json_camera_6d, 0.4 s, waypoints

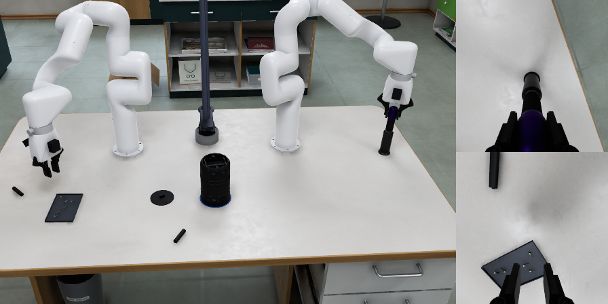R -625 57 1714, 3 87 49, 50 -43 75, 28. L 649 -157 1909, 0 83 56, 93 20 -30, 35. Camera 1119, 0 -83 -56
{"right": {"position": [-0.625, 0.057, 1.714], "rotation": [-0.863, -0.225, 0.452, 0.505, -0.431, 0.748], "gripper": 0.028}, "left": {"position": [0.649, -0.157, 1.909], "rotation": [0.366, -0.517, 0.773, 0.931, 0.205, -0.304], "gripper": 0.035}}

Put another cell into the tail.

{"right": {"position": [-0.768, 0.088, 1.739], "rotation": [-0.747, -0.372, 0.551, 0.665, -0.416, 0.621], "gripper": 0.028}, "left": {"position": [0.649, -0.157, 1.909], "rotation": [0.366, -0.517, 0.773, 0.930, 0.205, -0.304], "gripper": 0.000}}
